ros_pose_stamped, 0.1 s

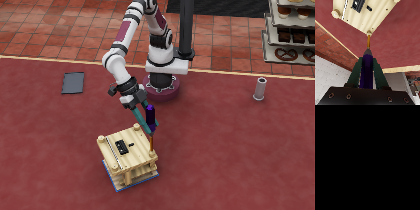R 480 28 274, 28 50 -82, -87 50 0, 29. Camera 1340 169 1224, -71 -10 -70, -13 99 -1
pose: {position: {x: 0.4801, y: 0.0276, z: 0.2737}, orientation: {x: -0.478, y: 0.825, z: 0.152, w: 0.261}}
gripper: {position: 0.0290}

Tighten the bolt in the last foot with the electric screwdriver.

pose: {position: {x: 0.4804, y: 0.0282, z: 0.2727}, orientation: {x: -0.478, y: 0.825, z: 0.152, w: 0.260}}
gripper: {position: 0.0000}
